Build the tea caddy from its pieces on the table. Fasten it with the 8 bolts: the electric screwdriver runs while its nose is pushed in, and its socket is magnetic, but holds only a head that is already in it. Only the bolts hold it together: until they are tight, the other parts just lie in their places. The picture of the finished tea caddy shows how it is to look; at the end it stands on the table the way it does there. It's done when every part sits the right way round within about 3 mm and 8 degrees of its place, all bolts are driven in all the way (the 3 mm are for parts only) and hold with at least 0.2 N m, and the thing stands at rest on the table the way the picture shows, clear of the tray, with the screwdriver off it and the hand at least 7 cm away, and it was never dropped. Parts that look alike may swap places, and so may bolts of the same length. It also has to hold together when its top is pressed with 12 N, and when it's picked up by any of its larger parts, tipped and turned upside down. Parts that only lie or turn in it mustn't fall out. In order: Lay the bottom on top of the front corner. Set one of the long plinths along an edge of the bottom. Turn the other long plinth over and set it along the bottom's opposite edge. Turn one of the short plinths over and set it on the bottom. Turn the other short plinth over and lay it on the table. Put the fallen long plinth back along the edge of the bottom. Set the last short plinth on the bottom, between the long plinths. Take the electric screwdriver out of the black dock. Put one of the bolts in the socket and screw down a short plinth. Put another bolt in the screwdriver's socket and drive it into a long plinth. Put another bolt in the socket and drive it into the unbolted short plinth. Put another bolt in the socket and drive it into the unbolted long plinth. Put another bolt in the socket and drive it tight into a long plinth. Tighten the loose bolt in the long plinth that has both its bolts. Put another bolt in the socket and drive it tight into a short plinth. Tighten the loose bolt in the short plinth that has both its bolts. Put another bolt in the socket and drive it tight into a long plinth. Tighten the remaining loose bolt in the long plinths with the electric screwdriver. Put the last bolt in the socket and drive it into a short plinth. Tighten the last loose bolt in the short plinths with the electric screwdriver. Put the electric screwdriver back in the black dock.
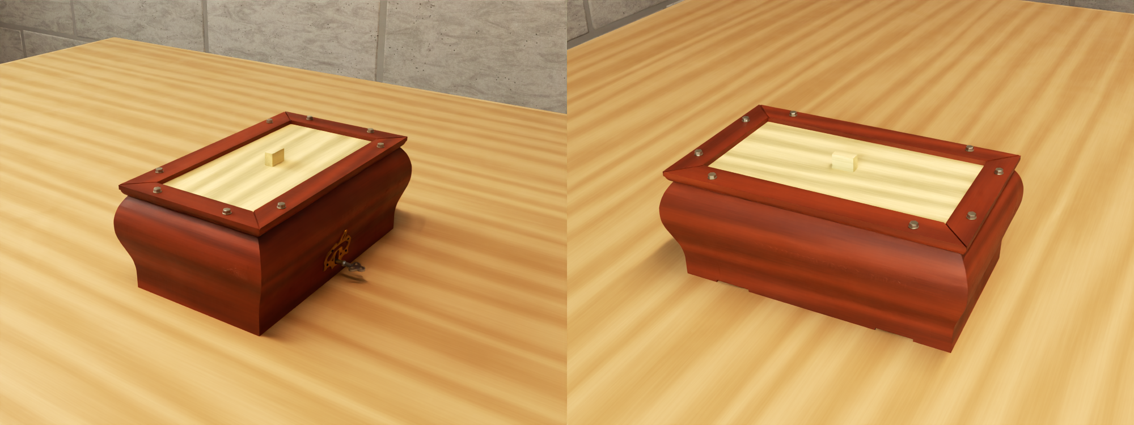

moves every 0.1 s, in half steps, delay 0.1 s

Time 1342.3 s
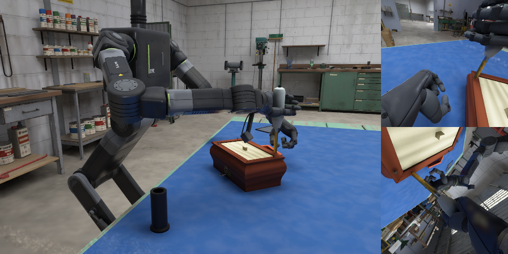C514 R581544463599508507491519598000t518565616i521578626m505543622r488559620l471567608e458530430 L579581491462576448420501560001t517465606i518441608m507456574r490460566l479461559e526555590

hold
hold
hold
hold
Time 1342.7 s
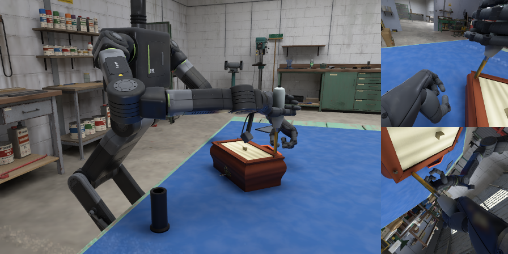C514 R581544463599508507491519598000t518565616i521578626m505543622r488559620l472566608e458530430 L579581491462576448420501560001t517465606i518441608m507456574r490460566l479461559e526555590

hold
hold
hold
hold
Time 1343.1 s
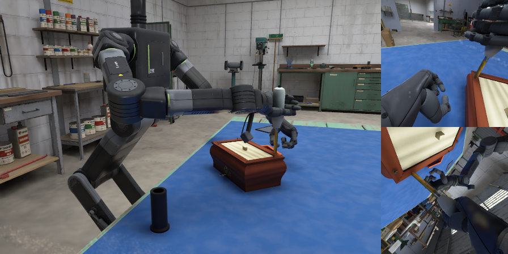C514 R581544463599508507491519598000t518565616i521578626m505543622r488559620l472566608e458530430 L579581491462576448420501560001t517465606i518441608m507456574r490460566l479461559e526555590

hold
hold
hold
hold
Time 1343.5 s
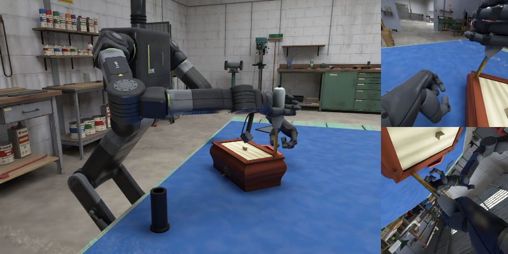C514 R581544463599508507491519598000t518565616i521578626m505543622r488559620l472566608e458530430 L579581491462576448420501560001t517465606i518441608m507456574r490460566l479461559e526555590

hold
hold
hold
hold
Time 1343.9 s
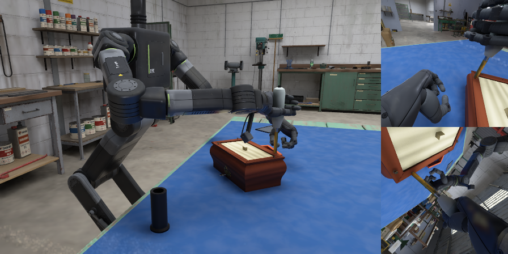C514 R581544463599508507491519598000t518565616i521578626m505543622r488559620l472566608e458530430 L579581491462576448420501560001t517465606i518441608m507456574r490460566l479461559e526555590

hold
hold
hold
hold
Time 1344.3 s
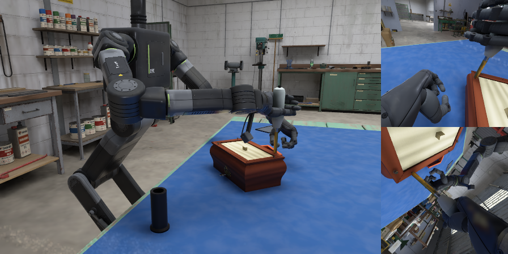C514 R581544463599508507491519598000t518565616i521578626m505543622r488559620l472566608e458530430 L579581491462576448420501560001t517465606i518441608m507456574r490460566l479461559e526555590

hold
hold
hold
hold
hold
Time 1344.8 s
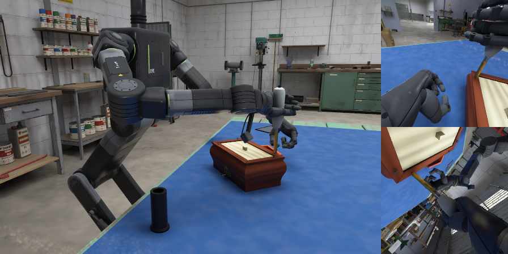C514 R581544463599508507491519598000t518565616i521578626m505543622r488559620l472566608e458530430 L579581491462576448420501560001t517465606i518441608m507456574r490460566l479461559e526555590

hold
hold
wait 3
R499498503
hold
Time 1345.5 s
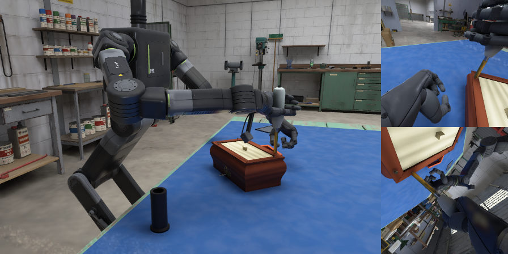C514 R581544463599508507491519598000t518565616i521578626m505543622r488559620l472566608e458530430 L579581491462576448420501560001t517465606i518441608m507456574r490460566l479461559e526555590

R499500503
R499498503
R499502503
R501502502
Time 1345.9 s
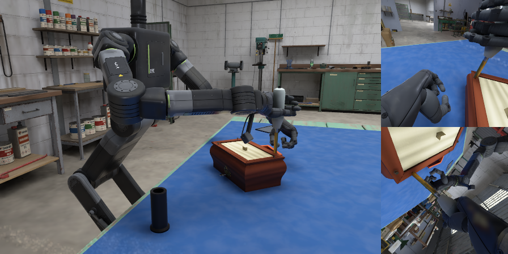C514 R581544463599508507491519598000t518565616i521578626m505543622r488559620l472566608e458531430 L579581491462576448420501560001t517465606i518441608m507456574r490460566l479461559e526555590

hold
R501504502
Rt502520486
hold
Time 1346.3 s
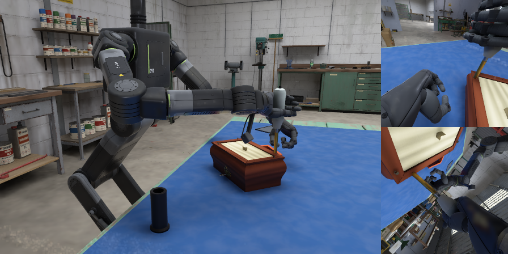C514 R581545463599509507491519598000t518566616i521578626m505543622r488559620l472566608e458531430 L579581491462576448420501560001t517465606i518441608m507456574r490460566l479461559e526555590

hold
R496502501t501518488
hold
hold
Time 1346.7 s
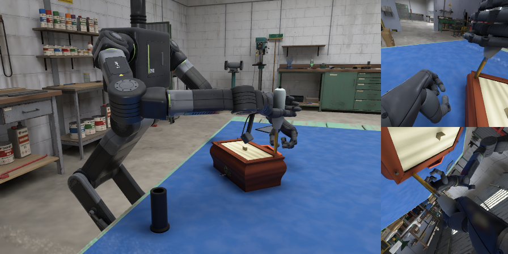C514 R581545463599509507491519598000t519566615i521578626m505543622r488559620l472566608e458531430 L579581491462576448420501560001t517465606i518441608m507456574r490460566l479461559e526555590

R498502501
R498504501
R501504502
R499504503
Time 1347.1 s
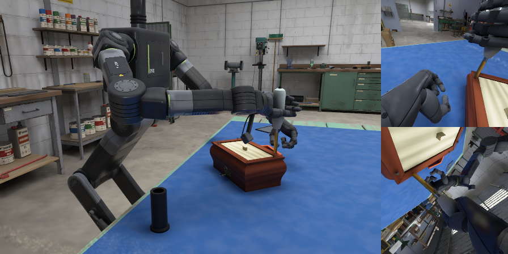C514 R581545463599509507491519598000t519566615i521578626m505543622r488559620l472566608e458531430 L579581491462576448420501560001t517465606i518441608m507456574r490460566l479461559e526555590

hold
hold
R497504503
hold
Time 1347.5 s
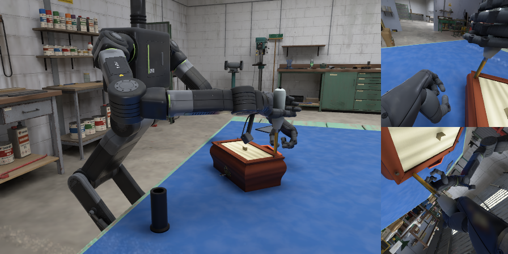C514 R581545463599509507491519598000t519566615i521578626m505543622r488559620l472566608e458531430 L579581491462576448420501560001t517465606i518441608m507456574r490460566l479461559e526555590

hold
R499504503
R499506503
hold
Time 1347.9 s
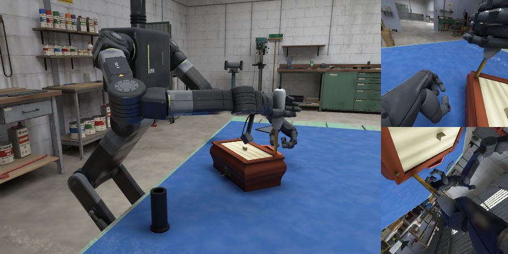C514 R581545463599509507491519598000t519566615i521578626m505543622r488559620l472566608e458531430 L579581491462576448420501560001t517465606i518441608m507456574r490460566l479461559e526555590

hold
Rl501500500
R496506501m501492495
hold
